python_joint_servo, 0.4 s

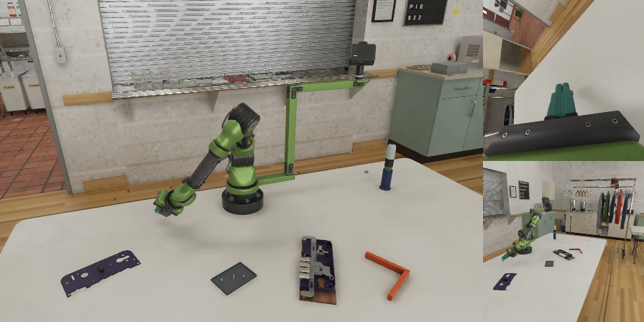R joints 9 43 -51 130 -49 42 -7, 28 -331 61, -72 -38 -58, 10 77 -63, 1. Camera 1160 -344 725, -88 26 -40, 29 96 -2
arm.servo_j([0.149, 0.759, -0.885, 2.273, -0.855, 0.728, -0.116])
arm.gripper.move(0.001)

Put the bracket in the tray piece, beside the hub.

arm.servo_j([0.147, 0.822, -0.788, 2.240, -1.021, 0.865, -0.557])
arm.gripper.move(0.000)
